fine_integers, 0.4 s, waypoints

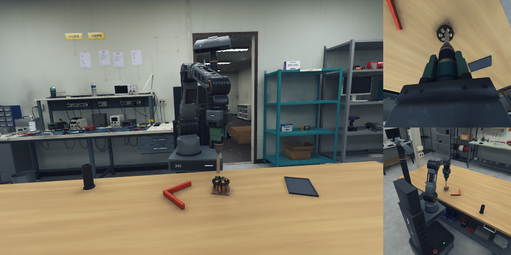R 450 169 223, -7 -1 -100, -87 50 6, 35. Base. Camera 1158 143 369, -98 -11 -15, -10 99 -4
45014,16918,22314,15476,-26636,-439,3541,0,0,0

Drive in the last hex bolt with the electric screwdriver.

43730,16214,22452,15921,-27354,-312,0,1,0,2
